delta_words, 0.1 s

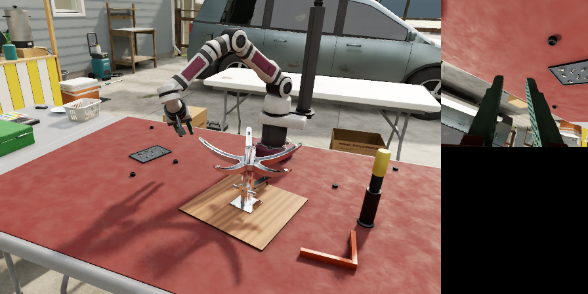R -113 414 1066, 13 74 65, -97 23 -7, 29. Camera 557, 1 40 92, 100 -3 0

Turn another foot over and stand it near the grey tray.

R right 31 up 19 near 11 tipnear 4 ccw 1 tipright 10
